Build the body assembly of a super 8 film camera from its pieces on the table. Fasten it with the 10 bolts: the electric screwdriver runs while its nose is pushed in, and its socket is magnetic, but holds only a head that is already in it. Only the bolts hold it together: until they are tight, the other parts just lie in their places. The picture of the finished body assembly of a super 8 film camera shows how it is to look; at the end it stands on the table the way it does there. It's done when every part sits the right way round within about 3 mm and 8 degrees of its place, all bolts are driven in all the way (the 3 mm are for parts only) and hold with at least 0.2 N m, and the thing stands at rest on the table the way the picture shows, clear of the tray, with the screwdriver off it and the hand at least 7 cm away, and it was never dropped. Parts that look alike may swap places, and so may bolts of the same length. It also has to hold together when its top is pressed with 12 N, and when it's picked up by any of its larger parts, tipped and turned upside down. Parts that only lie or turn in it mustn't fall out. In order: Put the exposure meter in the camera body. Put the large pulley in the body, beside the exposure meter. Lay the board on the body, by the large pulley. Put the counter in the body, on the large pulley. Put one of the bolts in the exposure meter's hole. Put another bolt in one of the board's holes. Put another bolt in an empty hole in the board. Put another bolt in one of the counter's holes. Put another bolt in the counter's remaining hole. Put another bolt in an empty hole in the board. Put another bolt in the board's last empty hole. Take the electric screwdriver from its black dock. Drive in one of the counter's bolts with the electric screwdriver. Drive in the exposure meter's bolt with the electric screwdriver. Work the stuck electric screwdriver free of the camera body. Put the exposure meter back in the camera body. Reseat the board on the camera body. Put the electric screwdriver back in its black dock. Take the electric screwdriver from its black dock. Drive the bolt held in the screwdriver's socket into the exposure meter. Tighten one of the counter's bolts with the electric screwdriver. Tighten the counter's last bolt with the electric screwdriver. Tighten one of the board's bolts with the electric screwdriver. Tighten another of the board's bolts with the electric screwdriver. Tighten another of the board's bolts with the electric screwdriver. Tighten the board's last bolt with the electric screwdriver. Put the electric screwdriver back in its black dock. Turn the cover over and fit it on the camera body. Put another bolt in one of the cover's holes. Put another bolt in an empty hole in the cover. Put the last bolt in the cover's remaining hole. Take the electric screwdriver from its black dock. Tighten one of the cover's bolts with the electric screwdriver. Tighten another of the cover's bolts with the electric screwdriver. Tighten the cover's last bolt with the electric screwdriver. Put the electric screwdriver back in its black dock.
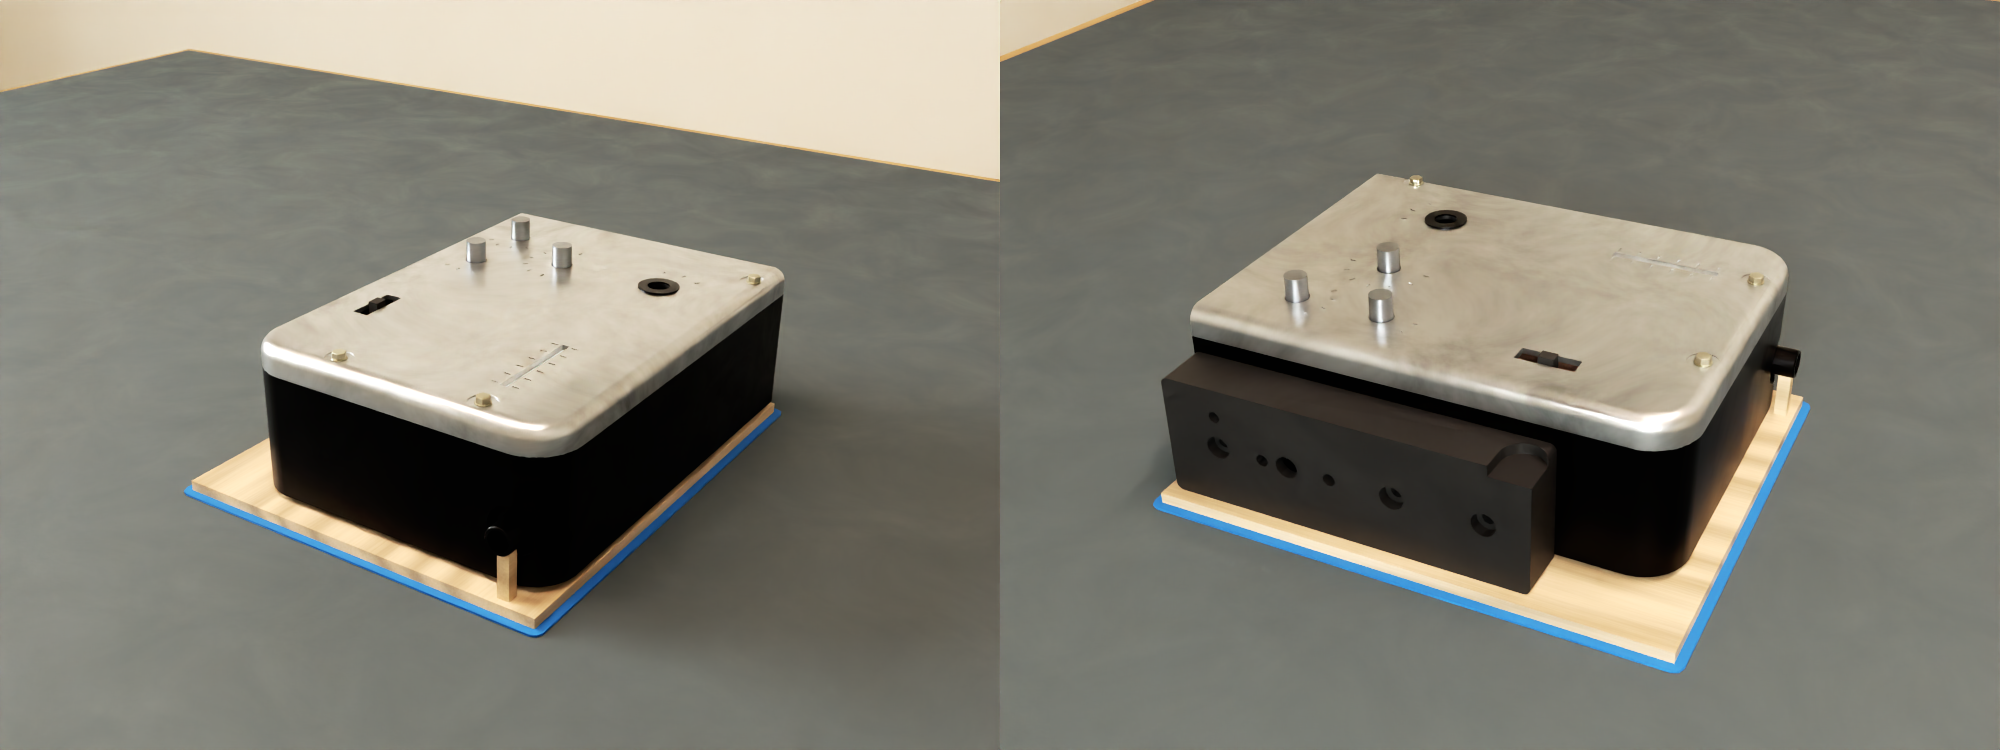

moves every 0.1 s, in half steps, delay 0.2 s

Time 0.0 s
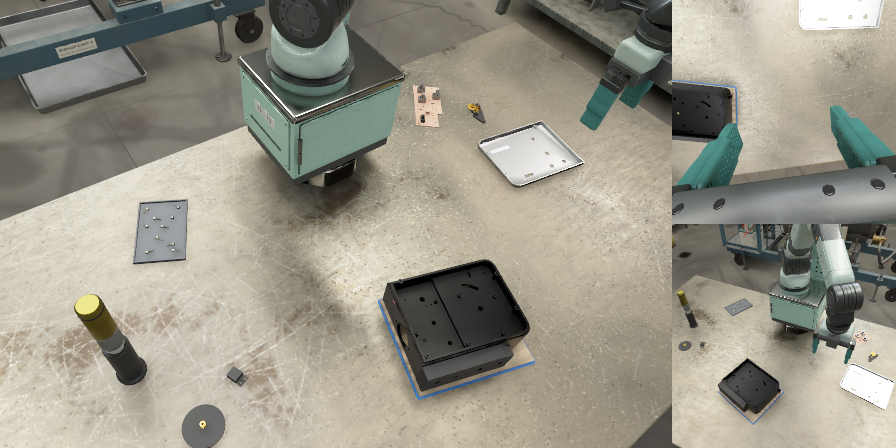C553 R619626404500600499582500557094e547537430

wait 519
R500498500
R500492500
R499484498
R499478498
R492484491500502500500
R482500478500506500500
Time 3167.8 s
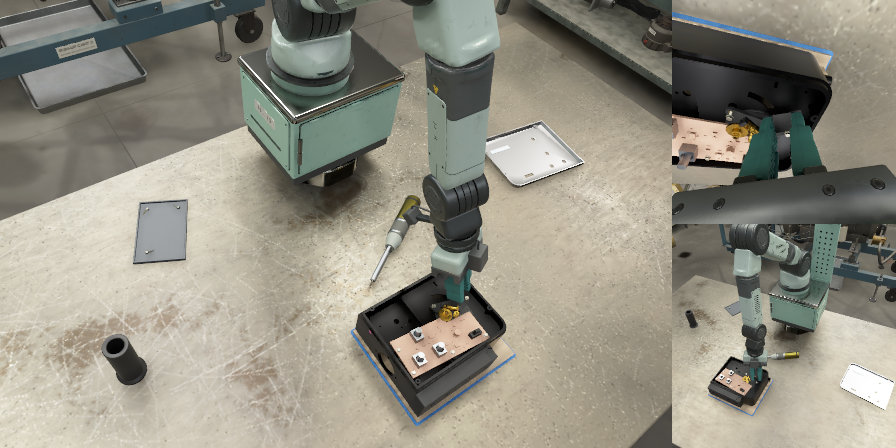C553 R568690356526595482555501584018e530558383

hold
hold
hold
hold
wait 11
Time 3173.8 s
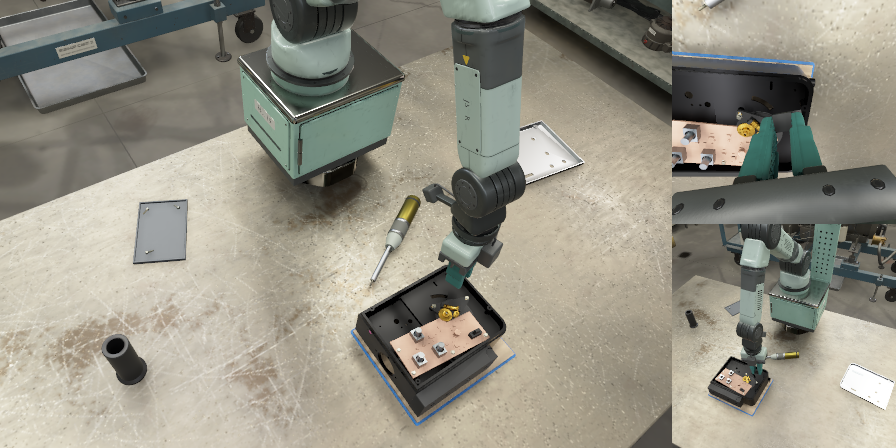C553 R565681360502600506572494570018e539554392

R491516515526524531500
R494516509513512518500
R498514504507504507500
R500514500
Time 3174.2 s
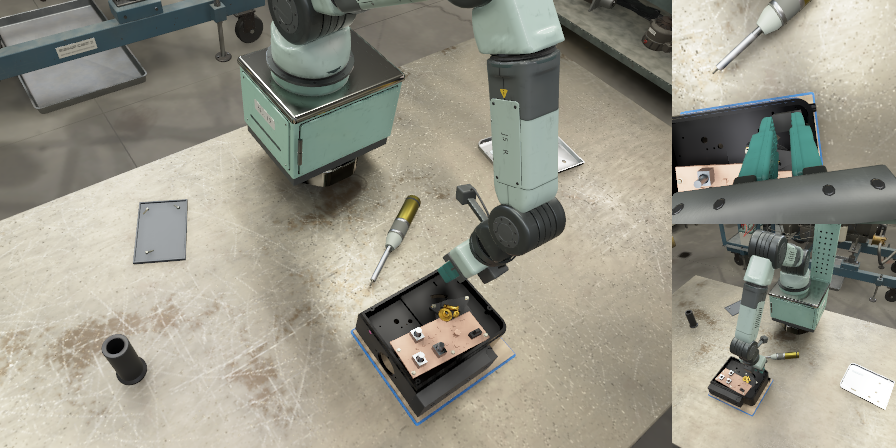C553 R563684364483595527583500555018e548564390

R500510500
R500506500500500500500
hold
hold
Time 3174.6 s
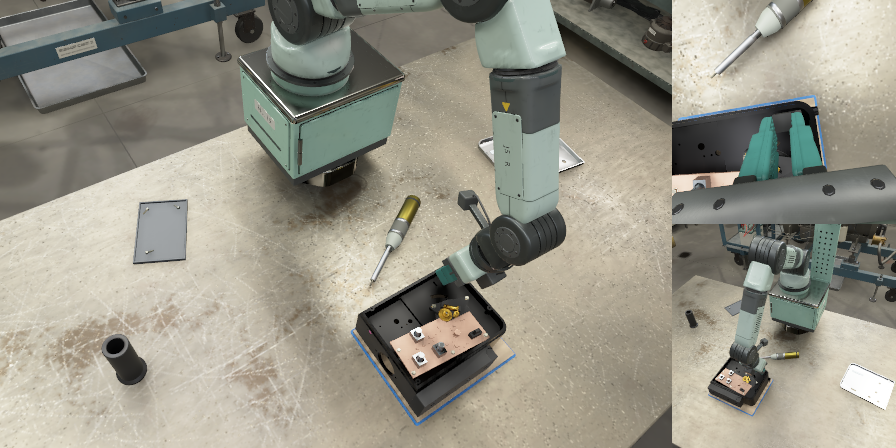C553 R563687364482594529584500555018e549566389

hold
hold
hold
hold
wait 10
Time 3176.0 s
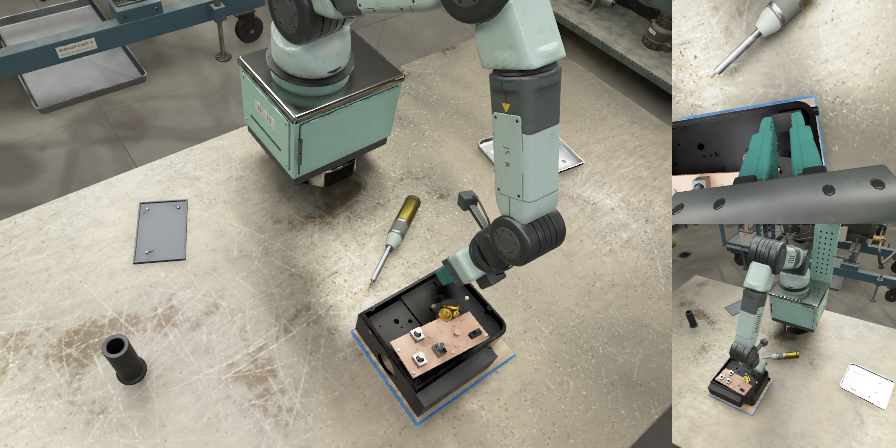C553 R563687364482594528584500555018e549566389

hold
hold
hold
hold
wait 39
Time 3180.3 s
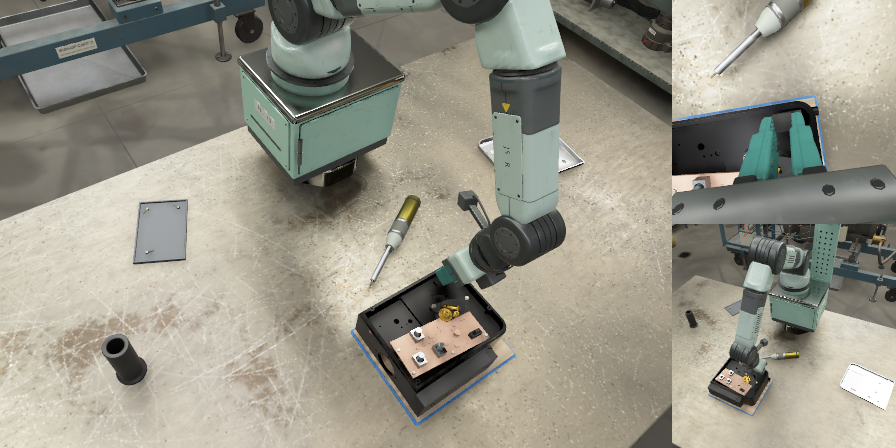C553 R563687364482594528584500555018e549566389

hold
hold
hold
hold
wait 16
